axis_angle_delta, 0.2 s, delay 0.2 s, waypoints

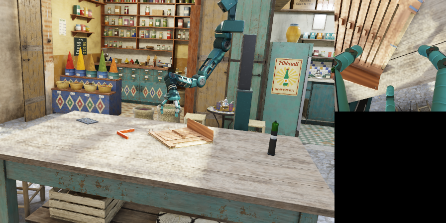R 367 399 140, 0 0 -100, 59 -80 0, 119, tips 0 -68 153, 59 34 153, -59 34 153. Base. Camera 24 2289 605, 19 -95 -23, -98 -21 5

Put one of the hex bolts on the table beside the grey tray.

position: -1.9 1.3 0.1; rotation: 0.40 0.15 -0.90 0.5; gripper: 11.9; thumb: 0.0 0.0 0.0; index: 0.0 0.0 0.0; middle: 0.0 0.0 0.0
base: 3.0 -0.1 -3.1
